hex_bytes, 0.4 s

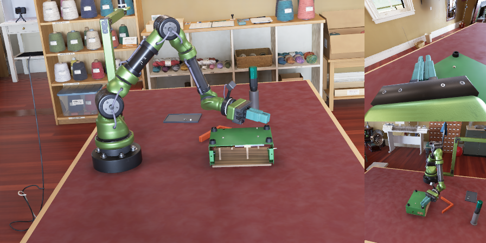R 232 559 1530, 82 17 -55, -55 0 -83, 6. Camera 680, -3 34 94, 100 8 0

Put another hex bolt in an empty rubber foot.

7AA81280E800800800FFF
